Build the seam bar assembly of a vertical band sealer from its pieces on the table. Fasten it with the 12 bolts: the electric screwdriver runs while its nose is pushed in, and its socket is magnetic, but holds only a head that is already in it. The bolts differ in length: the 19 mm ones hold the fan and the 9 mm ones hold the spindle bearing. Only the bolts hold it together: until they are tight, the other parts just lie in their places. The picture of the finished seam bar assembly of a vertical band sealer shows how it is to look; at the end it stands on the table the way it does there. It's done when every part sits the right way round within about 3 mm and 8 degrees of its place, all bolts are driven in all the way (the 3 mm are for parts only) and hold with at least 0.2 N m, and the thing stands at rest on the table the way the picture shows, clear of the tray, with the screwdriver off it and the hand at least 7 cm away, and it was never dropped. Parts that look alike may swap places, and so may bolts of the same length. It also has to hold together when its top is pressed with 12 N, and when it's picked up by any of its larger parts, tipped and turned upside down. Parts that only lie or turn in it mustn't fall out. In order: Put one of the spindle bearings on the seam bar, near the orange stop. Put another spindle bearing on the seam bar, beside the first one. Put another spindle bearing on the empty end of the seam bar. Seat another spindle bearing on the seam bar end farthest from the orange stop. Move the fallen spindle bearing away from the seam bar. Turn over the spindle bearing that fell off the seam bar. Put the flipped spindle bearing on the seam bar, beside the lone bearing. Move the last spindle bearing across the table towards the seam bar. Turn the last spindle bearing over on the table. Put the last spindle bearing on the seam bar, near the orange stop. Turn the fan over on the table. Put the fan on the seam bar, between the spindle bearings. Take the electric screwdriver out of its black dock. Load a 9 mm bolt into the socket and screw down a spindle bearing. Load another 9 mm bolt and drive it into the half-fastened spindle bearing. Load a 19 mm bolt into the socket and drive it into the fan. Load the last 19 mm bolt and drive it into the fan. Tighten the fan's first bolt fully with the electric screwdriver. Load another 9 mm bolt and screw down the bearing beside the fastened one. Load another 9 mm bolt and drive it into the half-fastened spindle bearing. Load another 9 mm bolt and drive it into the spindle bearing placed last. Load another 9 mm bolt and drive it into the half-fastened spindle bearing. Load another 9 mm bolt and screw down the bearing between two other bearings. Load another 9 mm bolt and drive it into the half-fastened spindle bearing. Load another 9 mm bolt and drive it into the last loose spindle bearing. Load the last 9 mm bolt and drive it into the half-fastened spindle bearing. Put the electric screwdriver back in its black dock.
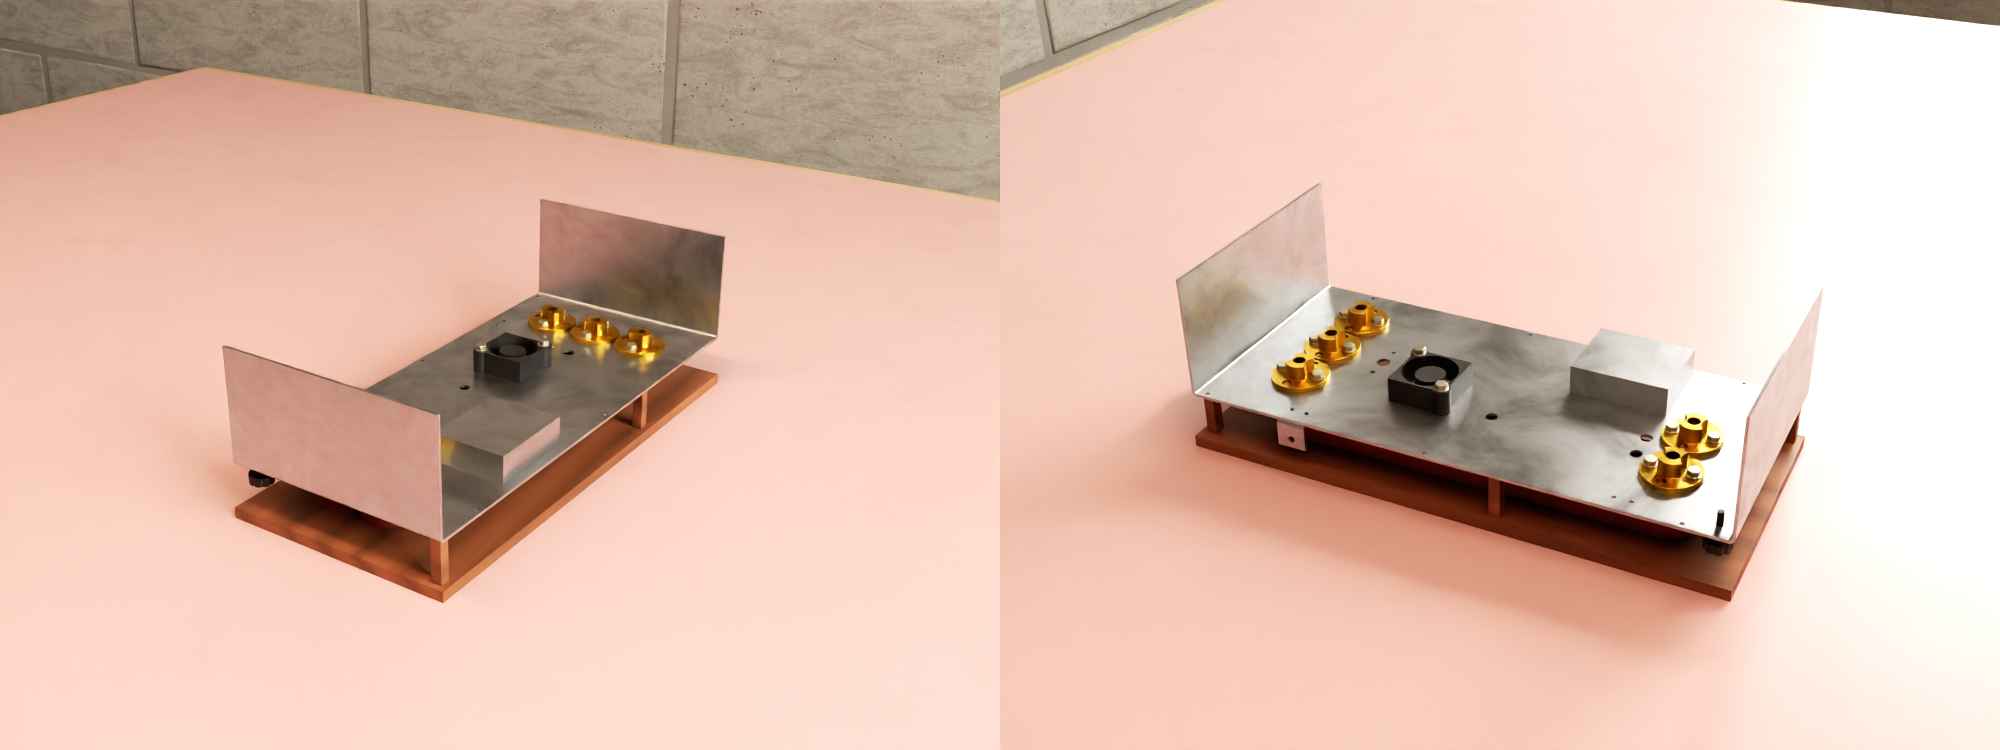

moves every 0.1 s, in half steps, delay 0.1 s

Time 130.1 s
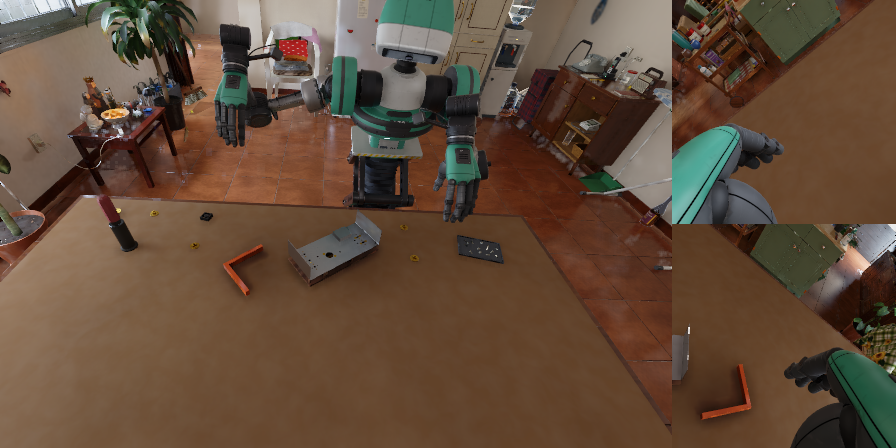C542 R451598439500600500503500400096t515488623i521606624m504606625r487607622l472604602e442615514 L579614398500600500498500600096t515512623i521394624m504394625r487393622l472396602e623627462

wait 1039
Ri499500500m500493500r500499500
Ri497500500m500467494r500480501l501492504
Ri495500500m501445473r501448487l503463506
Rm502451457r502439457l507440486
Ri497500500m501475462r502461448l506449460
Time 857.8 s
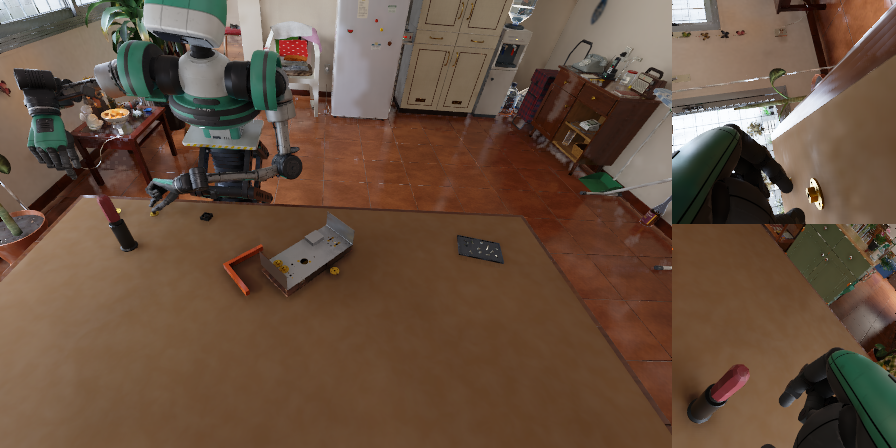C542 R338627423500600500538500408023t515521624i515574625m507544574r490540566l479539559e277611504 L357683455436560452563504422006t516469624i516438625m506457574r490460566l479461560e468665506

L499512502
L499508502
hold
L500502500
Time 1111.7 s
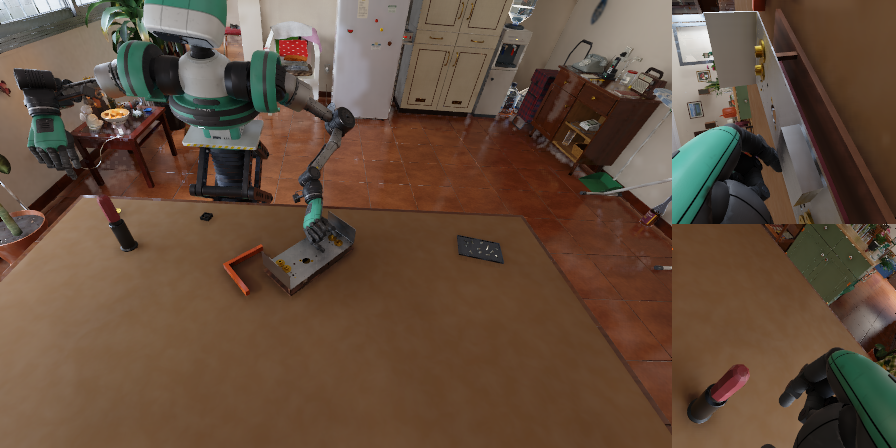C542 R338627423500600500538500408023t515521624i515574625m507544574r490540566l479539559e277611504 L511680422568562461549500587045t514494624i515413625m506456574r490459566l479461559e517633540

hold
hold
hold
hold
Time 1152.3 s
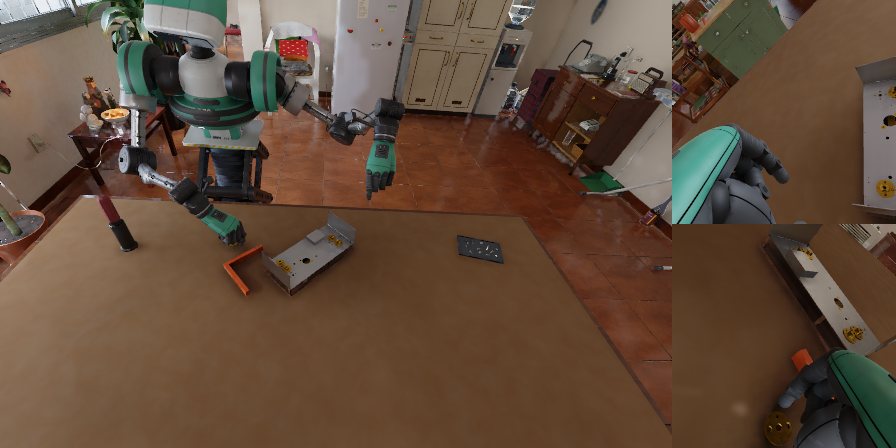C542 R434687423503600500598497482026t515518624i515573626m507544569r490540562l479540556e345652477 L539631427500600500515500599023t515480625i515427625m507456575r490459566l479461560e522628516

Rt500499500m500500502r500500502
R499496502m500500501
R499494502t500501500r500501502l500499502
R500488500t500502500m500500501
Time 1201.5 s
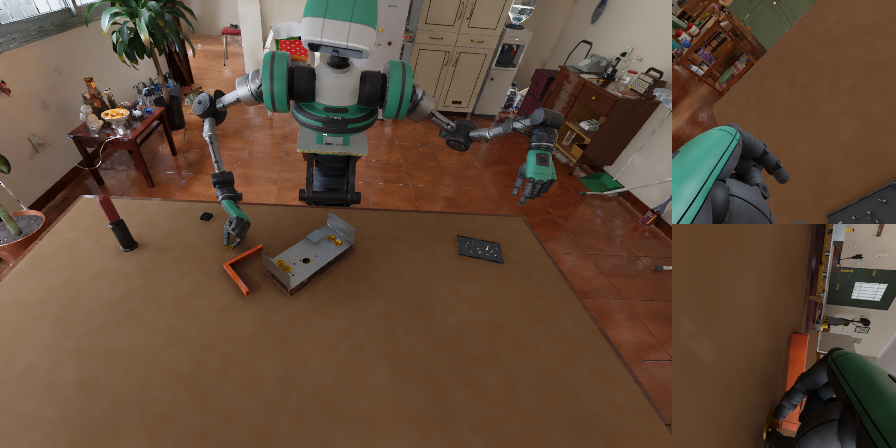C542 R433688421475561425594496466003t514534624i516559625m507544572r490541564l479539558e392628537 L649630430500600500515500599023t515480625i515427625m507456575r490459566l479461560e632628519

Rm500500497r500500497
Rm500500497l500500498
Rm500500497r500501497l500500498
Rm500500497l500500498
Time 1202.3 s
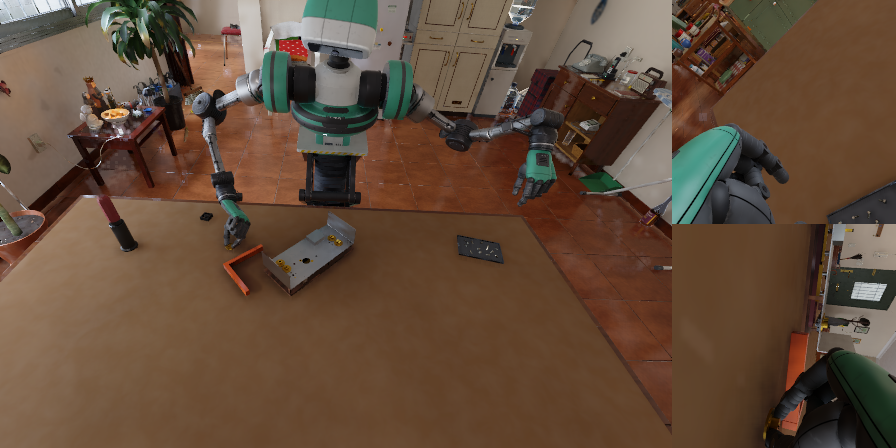C542 R432688421475561425594496466002t514534624i516559625m507544564r490542557l479541552e392628537 L649630430500600500515500599023t515480625i515427625m507456575r490459566l479461560e632628519

hold
Rr499501499
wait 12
Rt503512497
hold
hold
hold
hold
hold
hold
hold
hold
hold
hold
hold
Rt502510497i501490497
R500498500t503508497i501492497
R501492498t502506498i500493498
R504472498t502505498i501494498r500500501
R508450496500504500500t501504499i501495498m500500501l501500501
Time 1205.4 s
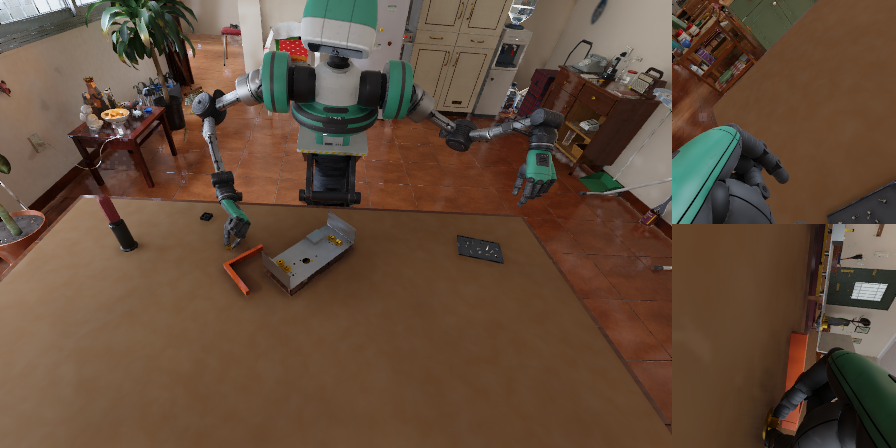C542 R432688421475561425594496466003t515534624i516559625m507545563r489543556l478542551e392628537 L649630430500600500515500599023t515480625i515427625m507456575r490459566l479461560e632628519

R524432489500510500500m500500502r500499502l501499502
R538422479500516500500t500504499i500496499
R549416470500518500500m500499502r500499502
R557418465500520500500t500504499l500500501e567590460
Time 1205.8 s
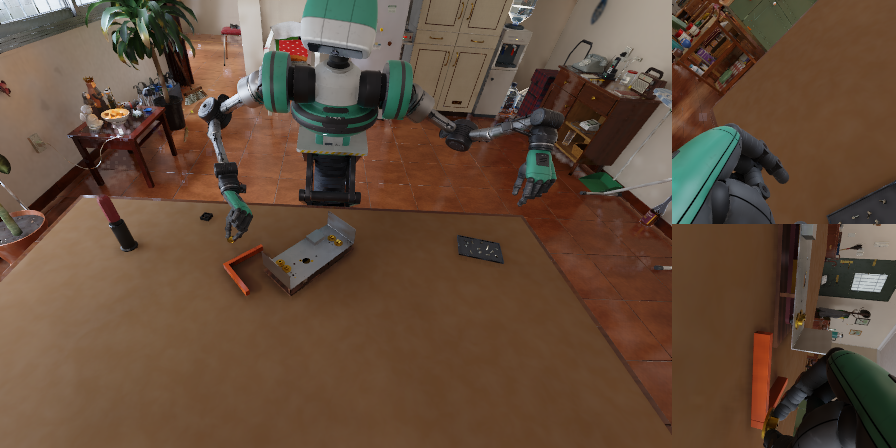C542 R437676419471561427592496460003t516534624i516559625m507545565r490542558l479541552e397635540 L649630430500600500515500599023t515480625i515427625m507456575r490459566l479461560e632628519

R567430460500522500500m499500502
R576442457500522500500t500503499r500500501
R585458451500522500500l501499501
R589474446500522500500m500500501
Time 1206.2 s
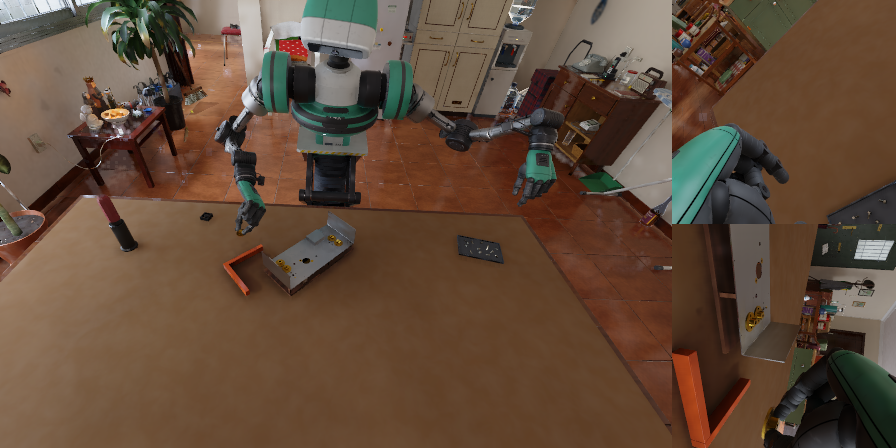C542 R449661411460561432585496447003t516534624i516559625m506544567r490542559l478541553e411653528 L649630430500600500515500599023t515480625i515427625m507456575r490459566l479461560e632628519

R591490443500520500500r500500501
R591502445500520500500
R592520448500520500500
R589536453499520502500t499503499e590512447
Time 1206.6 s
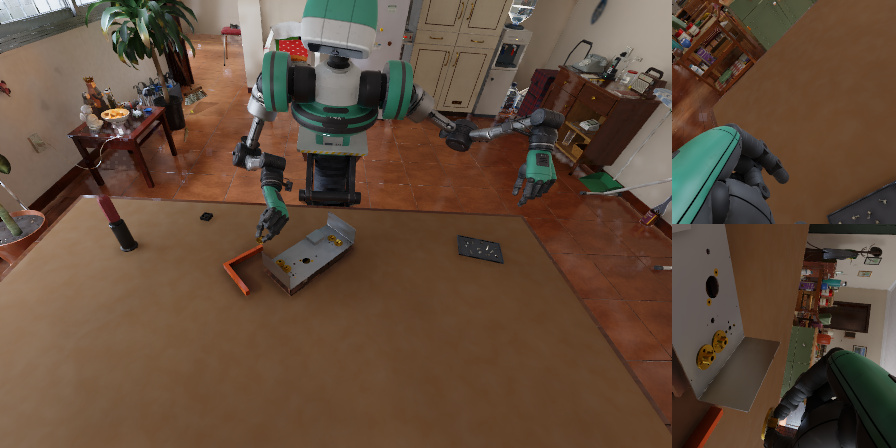C542 R467658400451562439576496435003t515533624i516559625m506544567r490541560l479540554e431662510 L649630430500600500515500599023t515480625i515427625m507456575r490459566l479461560e632628519

R583554459499520502500e554498447
R570564463500518500500e525486444
R552564469500514500500e510482452
R534556477500510500500m500500501e506484466
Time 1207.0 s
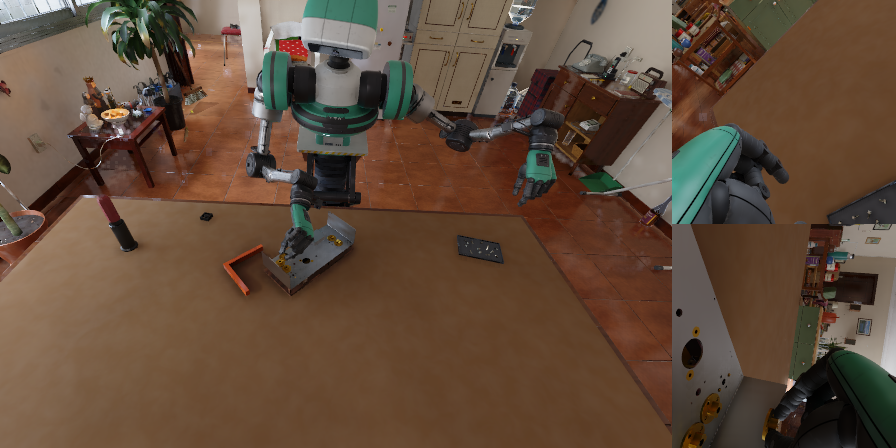C542 R483667392442561446566497425003t514533624i516558625m506544567r490541560l479540554e445662498 L650630430500600500515500599023t515480625i515427625m507456575r490459566l479461560e632628519

R517544489e496490481
R505532496
R497522501e488498499
R497514501
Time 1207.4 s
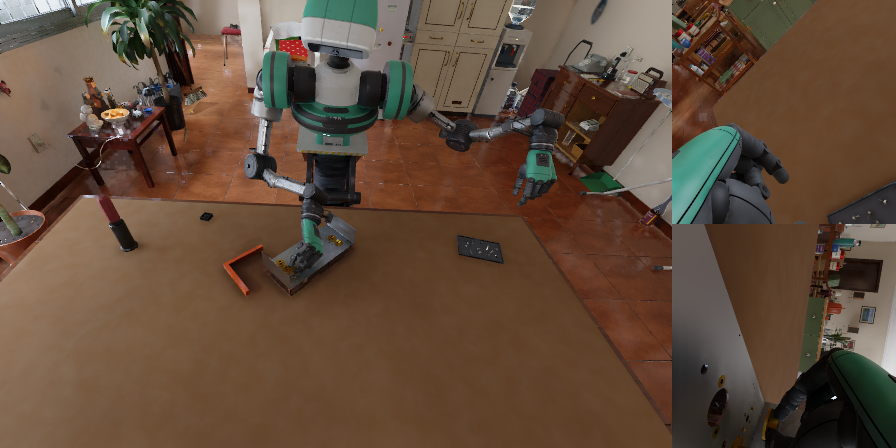C542 R488676389439561449562497422003t514533624i516558625m506544568r490541560l479540554e445660493 L649630430500600500515500599023t515480625i515427625m507456575r490459566l479461560e632628519

R497506501
R497504501
R498502499
R500502500
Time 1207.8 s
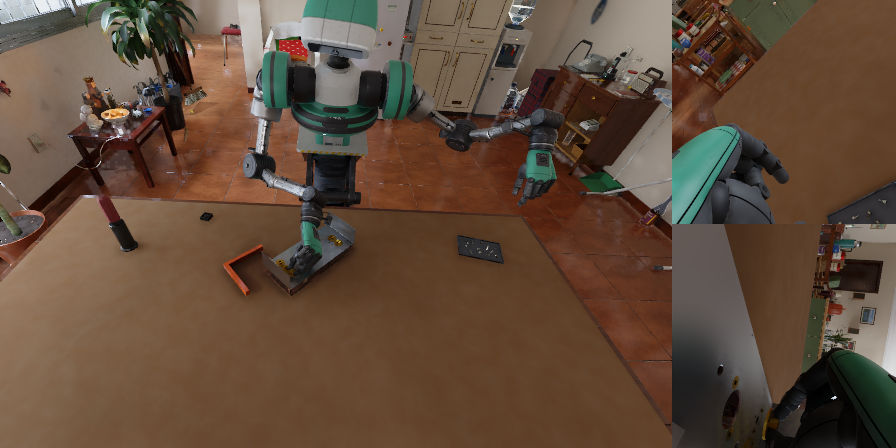C542 R488678389439561449562497422003t514533624i516558625m506544568r490541560l479540554e444660493 L649630430500600500515500599023t515480625i515427625m507456575r490459566l479461560e632628519

hold
hold
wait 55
Rt500503500
hold
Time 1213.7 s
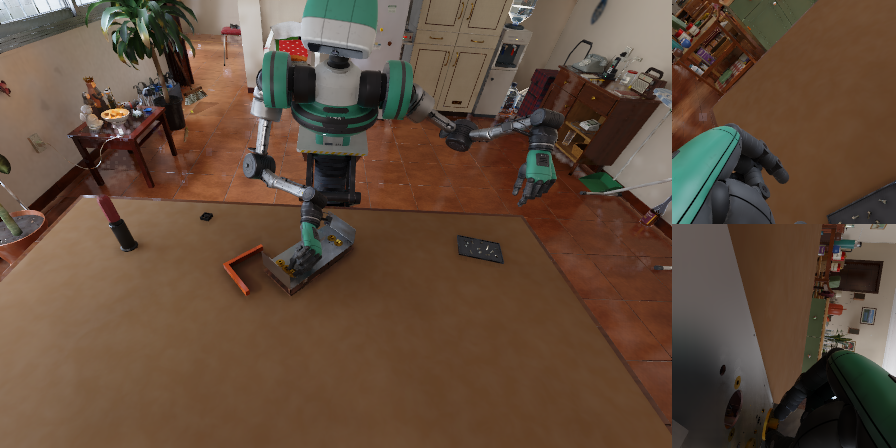C542 R488678389439561449562497422003t514533624i516558625m506544568r490541560l479540554e444660493 L649630430500600500515500599023t515480625i515427625m507456575r490459566l479461560e632628519

hold
R500500500498498499500t501504499i501496499
R502502501497496498500
R501504503t500505499
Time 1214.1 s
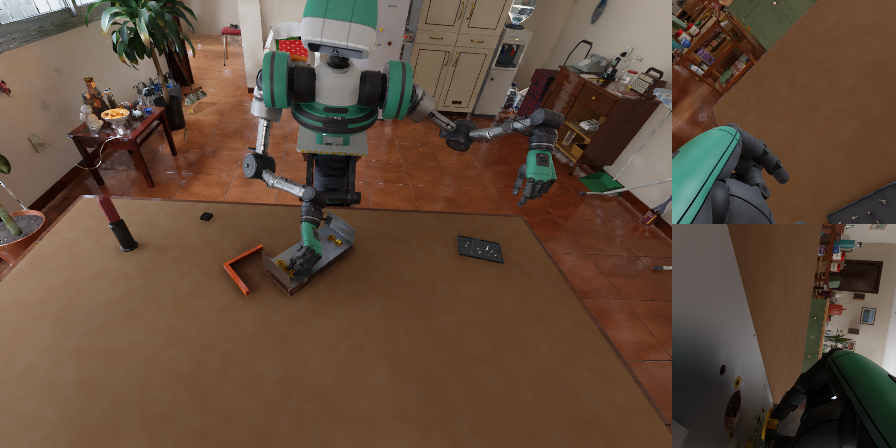C542 R488678389440561449563496422003t514533624i516558625m506544568r490541560l479540554e444660493 L649630430500600500515500599023t515480625i515427625m507456575r490459566l479461560e632628519

R501506503t500504499
R501504503500498500500
R501504503
R500504500
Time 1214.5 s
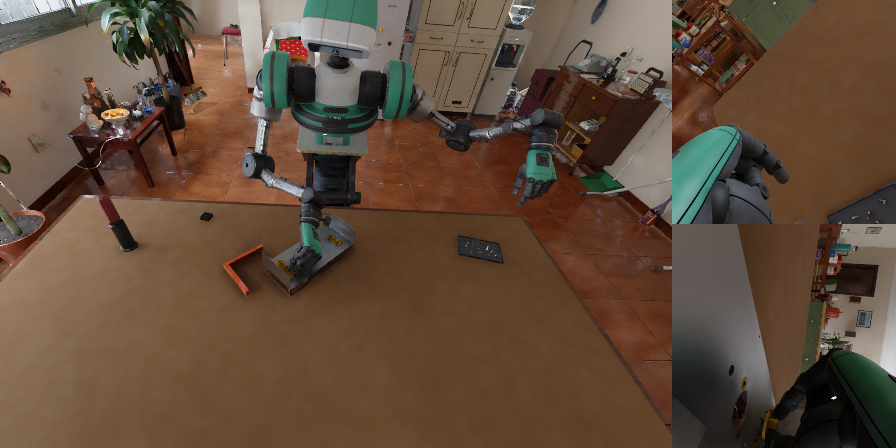C542 R488679389441561447564495423003t514533624i516558625m506544568r490541560l479540554e443660494 L649630430500600500515500599023t515480625i515427625m507456575r490459566l479461560e632628519

hold
R499502497
R500500500
Rt501504499
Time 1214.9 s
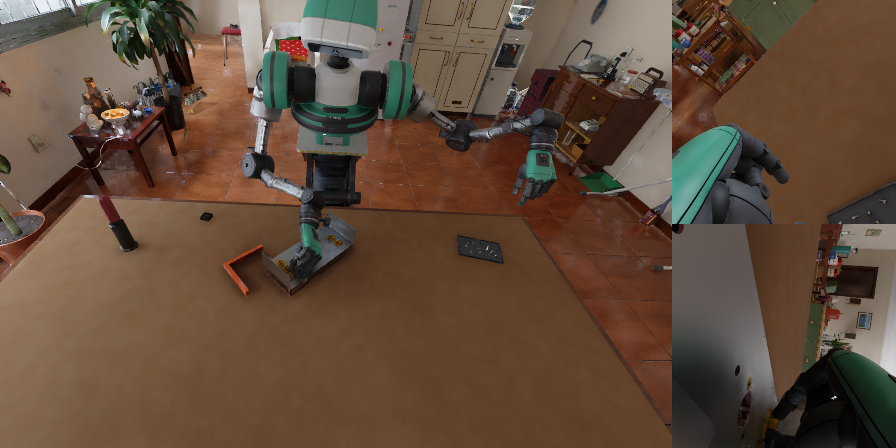C542 R488680389441561447564495424002t514534624i516558625m506544568r490541560l479540554e443660494 L649630430500600500515500599024t515480625i515427625m507456575r490459566l479461560e632628519

hold
hold
hold
hold
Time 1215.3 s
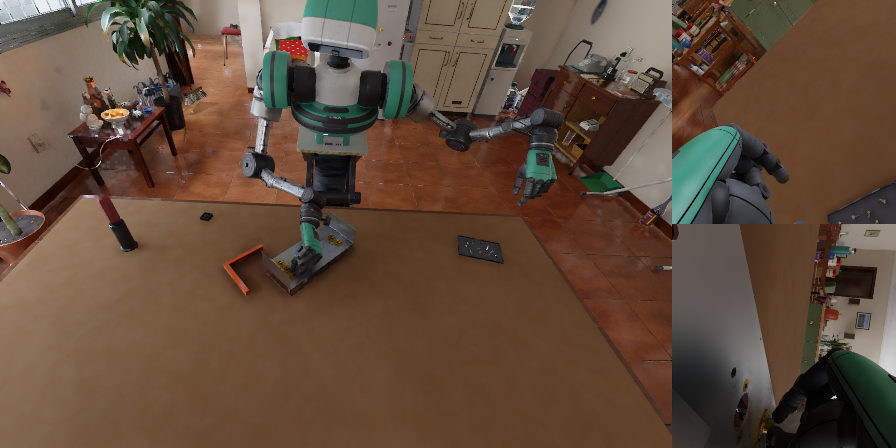C542 R488679389441561447564495424000t515537623i517555624m506544568r490541560l479540554e443660494 L650630430500600500515500599024t515480625i515427625m507456575r491460566l479461560e632628519

hold
hold
hold
hold
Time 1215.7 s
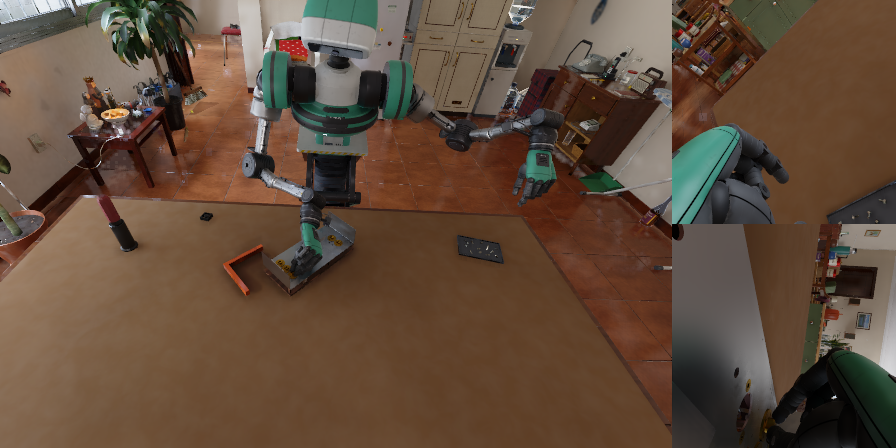C542 R488679389441561447564495424000t515537623i517555624m506544569r490541560l479540554e443660494 L649630430500600500515500599024t515480625i515427625m507456575r491460566l479461560e632628519

hold
hold
R497502498t501504499i500497499r500500501l500500501
R498496499m500499501
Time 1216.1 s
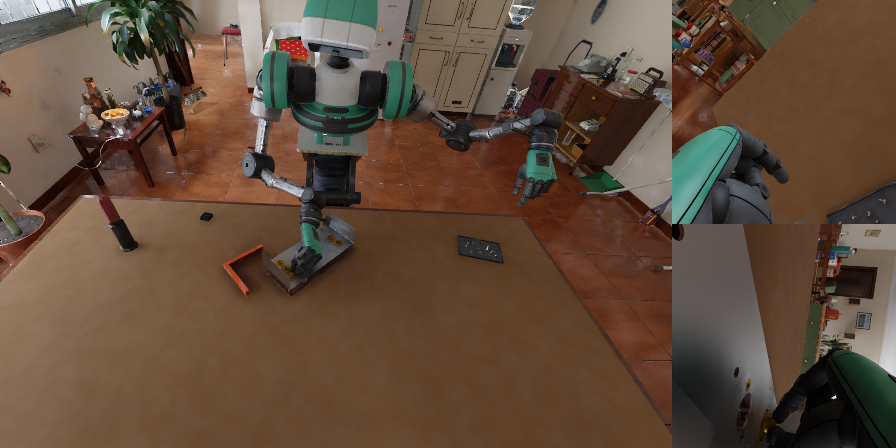C542 R488679389441561447564495424000t515537623i517555624m506544568r490541560l479540554e443660494 L649630430500600500515500599024t515480625i515427625m507456575r491460566l479461560e632628519

R497490501l500500502
R498488499t500503499i500497499r500499501
R499484497t500501500i500499500m500500501
R501478498t499496501i499504501m500500503r500499502l500499502
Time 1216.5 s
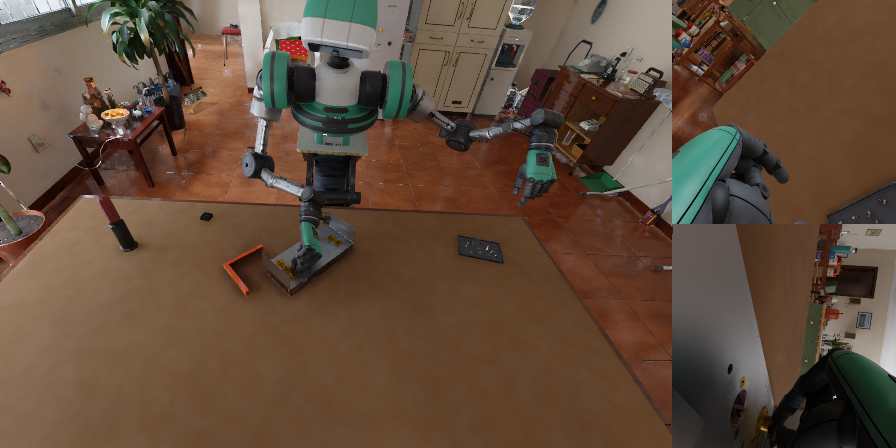C542 R488678389441561447564495423000t516541622i517553624m506543570r490541562l479540556e443660494 L649630430500600500515500599024t515480625i515427625m507456575r491460566l479461560e632628519

R502478501t499491502i498509502m500500504r500500504l500499503
R501480503t500491502i499509502
R499486502t500494501i499506501m500500502r500500502
hold
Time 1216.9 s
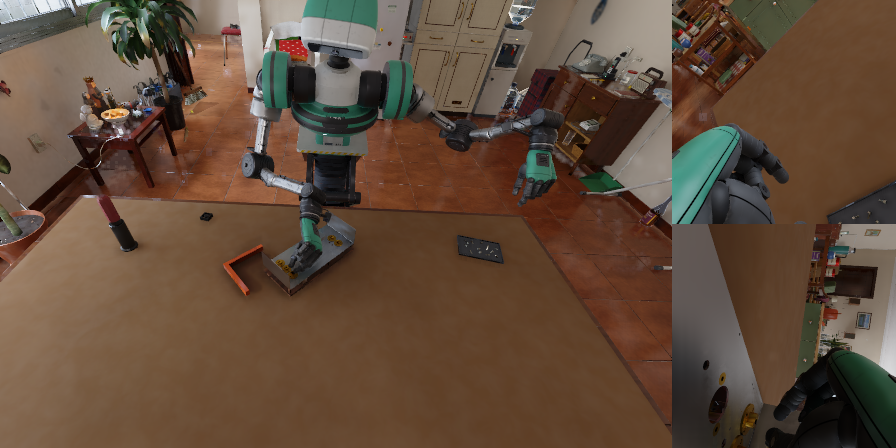C542 R488674389441561447564495424003t515534624i516560625m506543573r490540565l479539559e443660493 L649630430500600500515500599024t515480625i515427625m507456575r491460566l479461560e632628519

hold
hold
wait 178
R498494503501502498500
R485480512501506498500
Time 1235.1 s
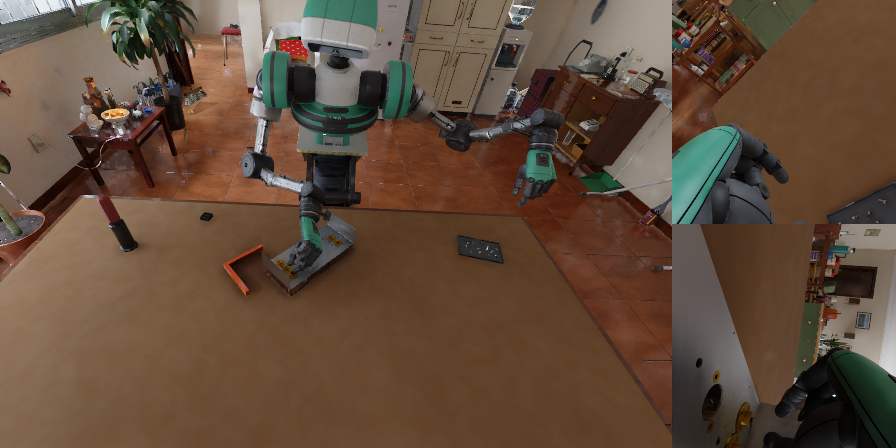C542 R488673389441561447564495423006t515531624i515562626m506543574r490540566l479539559e443659493 L649630430500600500515500599024t515480625i515427625m507456575r491460566l479461560e632628519

R467470524501510498500t500498500i500502500
R444476542501518498500
R425488556501524498500t500497500i500503500
R415494563503528499500
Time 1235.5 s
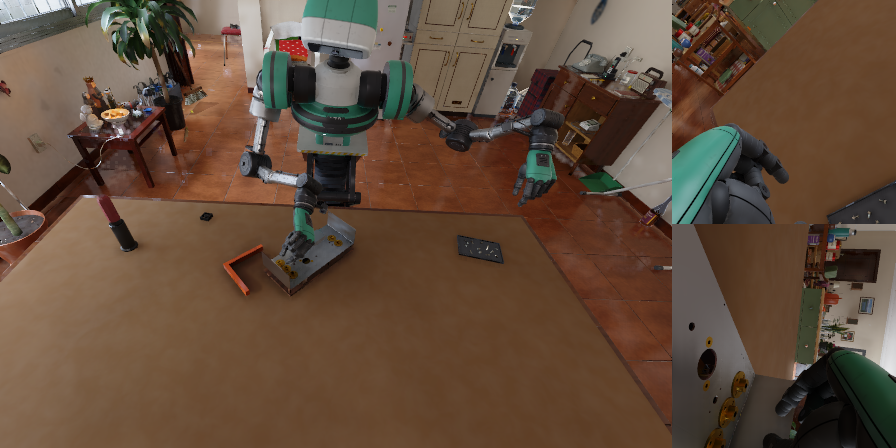C542 R480669396438563453557495418009t515530624i515564626m506543574r490540566l479539559e440660496 L649630430500600500515500599024t515480625i515427625m507456575r491460566l479461560e632628519

R412494564504530498500t500497500i500503500
R413496562504530498500
R413496562503530499500t500498500i500502500
R411500566503530499500
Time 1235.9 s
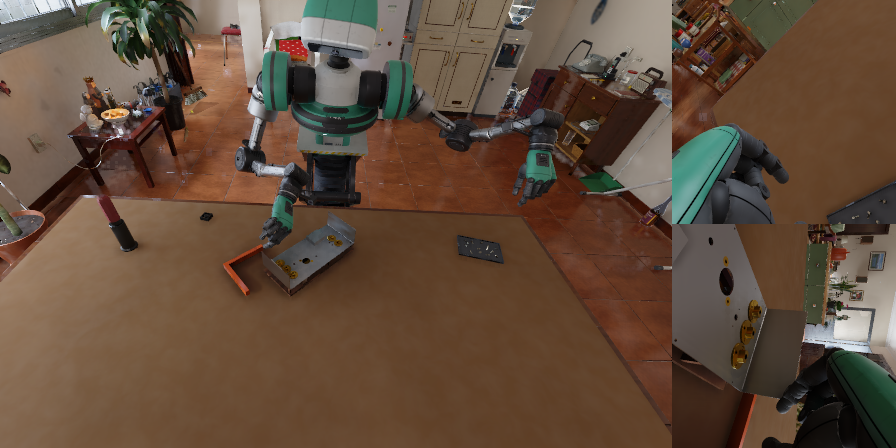C542 R462668409431565466540495409013t515527624i515567626m506543574r490540566l479539559e433662506 L649630430500600500515500599024t515480625i515427625m507456575r491460566l479461560e632628519

R410502567504530498500t500497500i500502500e460494553
R408504566504530498500t500498500
R409506565503530499500t500497500i499503500
R409514565503532499500
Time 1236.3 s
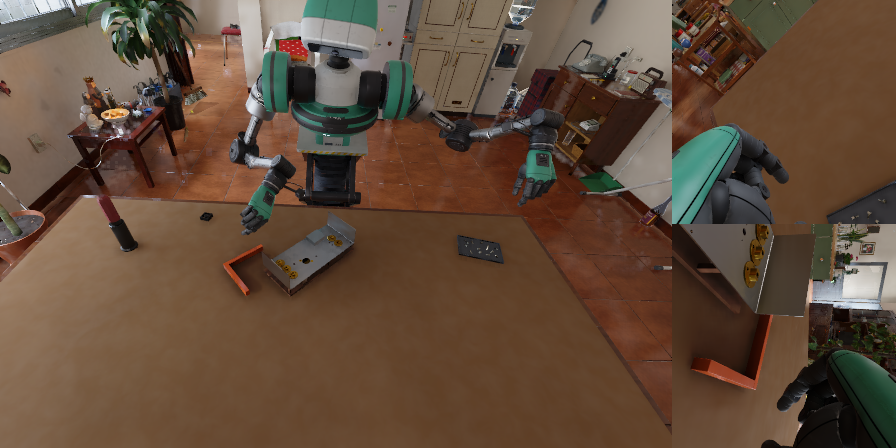C542 R444669422428566482521497402017t515525624i515569626m506543574r490540566l479539559e425661517 L649630430500600500515500599024t515480625i515427625m507456575r491460566l479461560e632628519

R408520563503532499500t500497500i500503500
R405524564504530498500
R406524565502528497500t500497500i500503500
R408524566501530498500
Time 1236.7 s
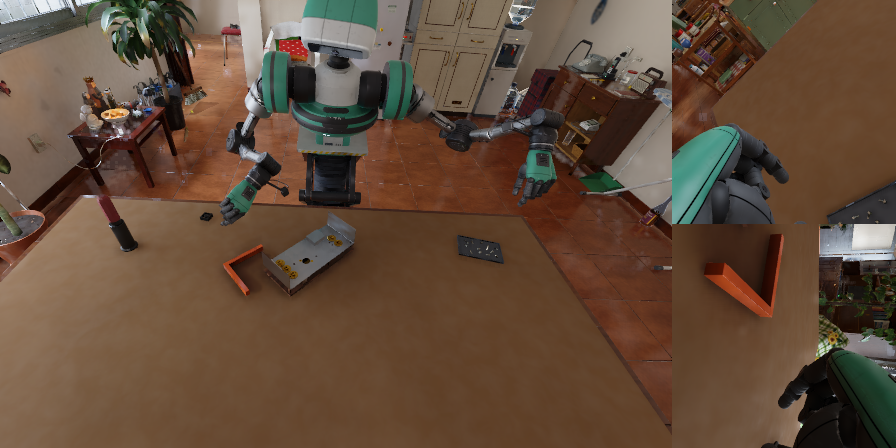C542 R425673436427568498501498400021t515522624i515572626m506543574r490540566l479539559e419657530 L649630430500600500515500599024t515480625i515427625m507456575r491460566l479461560e632628519

R411522566503530499500t501498500
R417520560503528499500e486474553
R430522552503524499500t500499500
R455528535503516499500
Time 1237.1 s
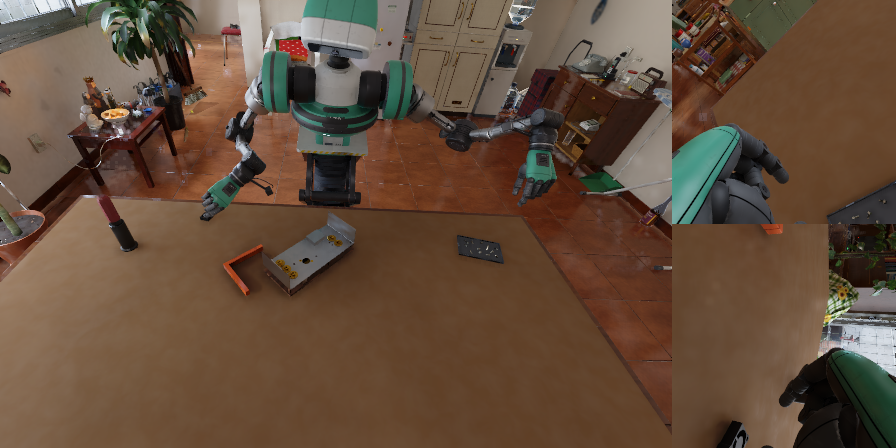C542 R408677449429569513482499402024t515520624i515574626m506543574r490540566l479539559e415652543 L649630430500600500515500599024t515480625i515427625m507456575r491460566l479461560e632628519

R479530517
R492520504
R497508501500502500500
hold
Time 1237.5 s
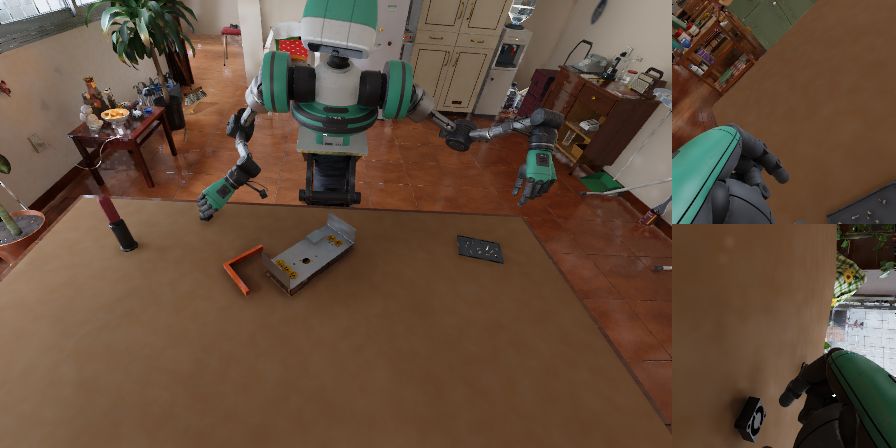C542 R404682452430569517477501403024t515519624i515574626m506543574r490540566l479539559e415651548 L649630430500600500515500599024t515480625i515427625m507456575r491460566l479461560e632628519

hold
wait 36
R499504502
R499508502499500502500
R497512501
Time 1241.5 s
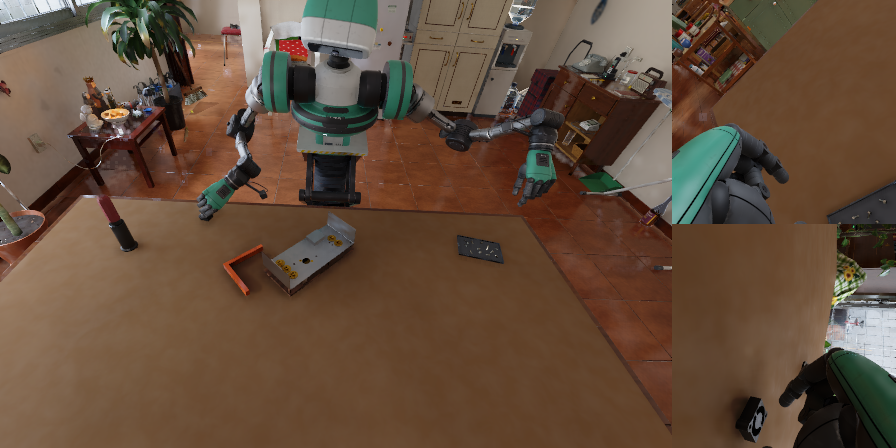C542 R404682452430569517476500403024t515519624i515574626m506543574r490540566l479539559e415651548 L649630430500600500515500599024t515480625i515427625m507456575r491460566l479461560e632628519

R498514499499498502500
R498514499
R500514500
R500512500
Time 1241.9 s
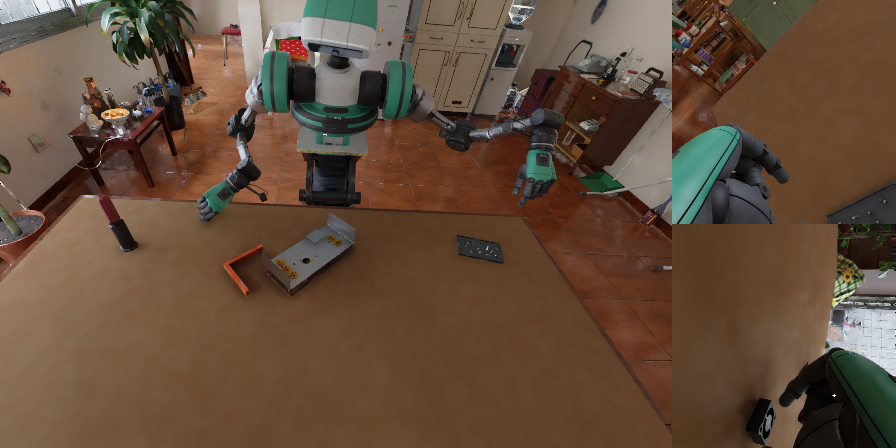C542 R403685452429568516477500403024t515519624i515574626m506543574r490540566l479539559e415651549 L649630430500600500515500599024t515480625i515427625m507456575r491460566l479461560e632628519

R499510502
R499506502
R500504500
R500504500
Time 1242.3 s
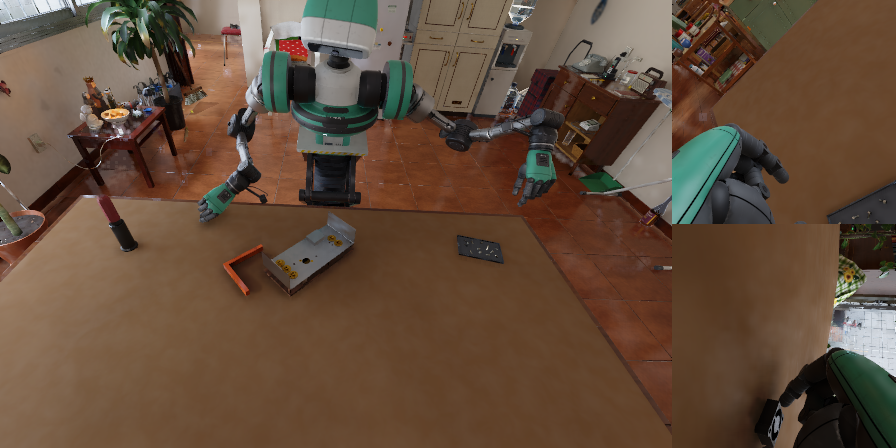C542 R403687452429568516477500403024t515519624i515574626m506543574r490540566l479539559e416651549 L649630430500600500515500599024t515480625i515427625m507456575r491460566l479461560e632628519

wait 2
R500500500
Rt500505500i500494499
hold
Ri500495500
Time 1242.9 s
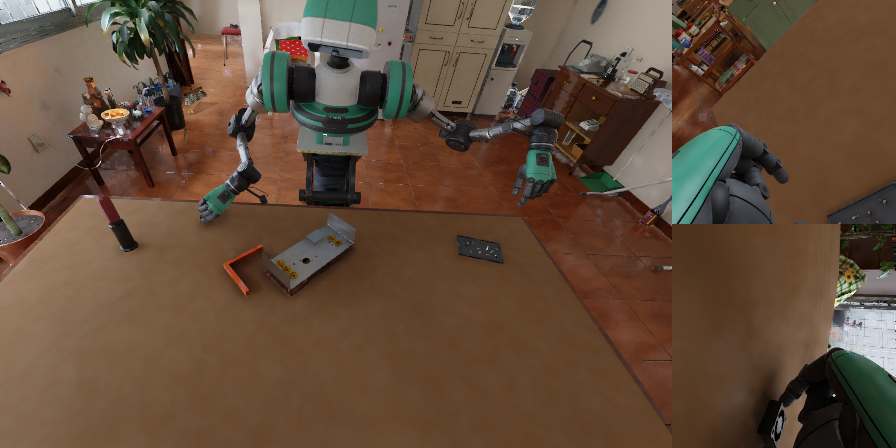C542 R403688452429568516477500403023t515520624i515572625m506543574r490540566l479539559e416651549 L649630430500600500515500599024t515480625i515427625m507456575r491460566l479461560e632628519

Rt500504500i500496500
Ri500496500
Rt500504500i500498500
Rt500503499i500497499m500500499
Rt500504499i501494499m500500497r500500497l500501498
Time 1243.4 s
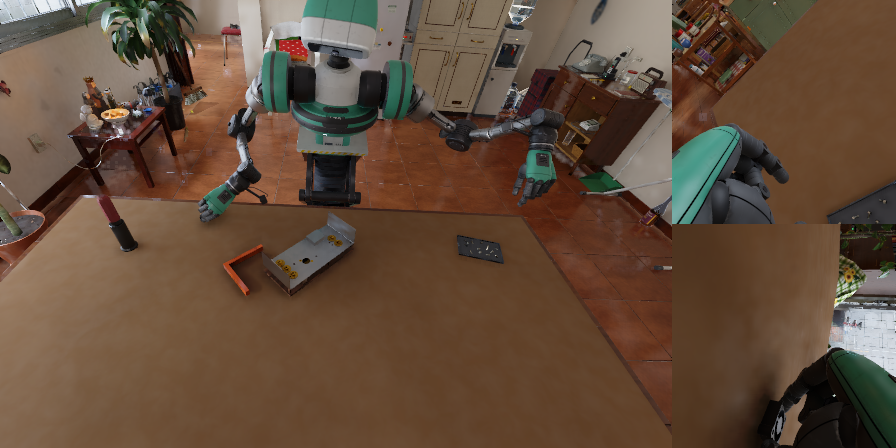C542 R403688452429568516477500403015t515525624i515567625m506543574r490540566l479539559e416651549 L649630430500600500515500599024t515480625i515427625m507456575r491460566l479461560e632628519

Rl501500497
Rt500506499i501494499m500500497r500500497l501500497
Rm500500497r500500497l500500498
Rm500500497l500500498
Rm500500497r500501498l500501498
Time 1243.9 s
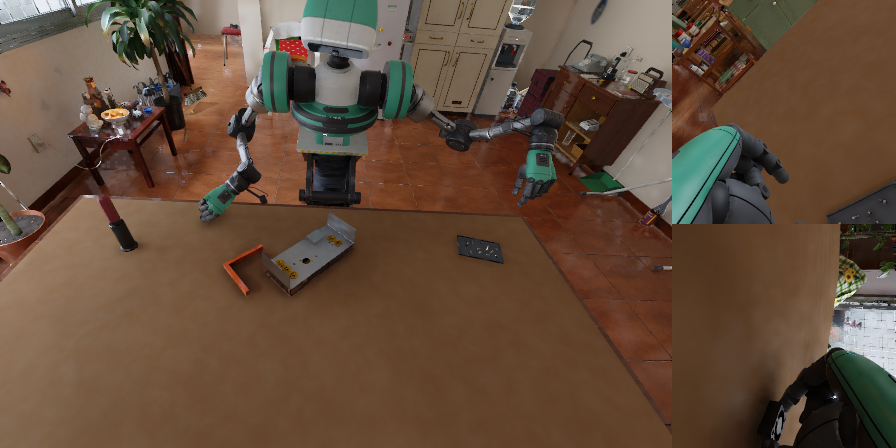C542 R403688452429568516477500403015t515525624i515566625m507543570r490540562l479539556e416651549 L649630430500600500515500599024t515480625i515427625m507456575r491460566l479461560e632628519

Rr500501498
Rt501506499m500501498l500501499
Rr500501499
hold
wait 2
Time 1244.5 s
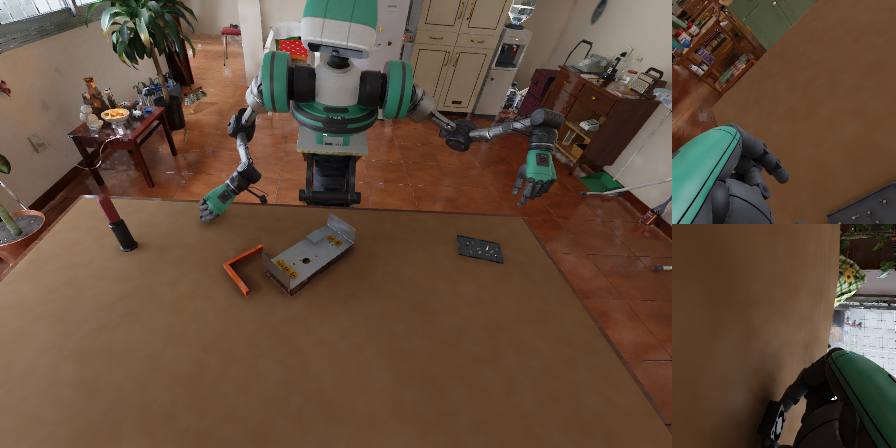C542 R403688452429568516477500403015t515525624i515566625m507544566r490542559l479541554e416651549 L649630430500600500515500599024t515480625i515427625m507456575r491460566l479461560e632628519

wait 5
R500498500
R498494499498500499500
R497492501496500488500
R497490501493500474500
R497490501493500464500
R497490501491500463500
